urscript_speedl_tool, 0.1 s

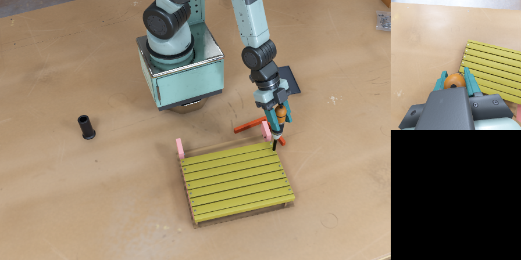R 206 999 808, 31 86 -40, -79 0 -62, 39. Camera 1219, -4 78 62, 100 5 0

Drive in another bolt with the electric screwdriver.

speedl(in_tool([-0.001, 0.001, 0.010, 0.00, 0.00, 0.00]), a=5)
rq_move(175)
